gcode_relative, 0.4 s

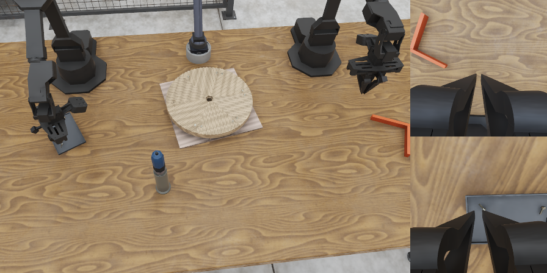R 393 -493 806, 3 -6 -100, -88 -48 0, 10. L 400 469 957, 10 0 -100, -1 -100 -1, 6. Camera 1031 -111 1744, -54 8 -84, 11 99 2

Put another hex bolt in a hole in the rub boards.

T1 G91 G1 X-16.1 Y-7.6 Z0.8 A-18.7 B-10.4 C21.6 S9.9
T2 G91 G1 X0.0 Y0.0 Z0.0 A0.0 B0.0 C0.0 S6.3
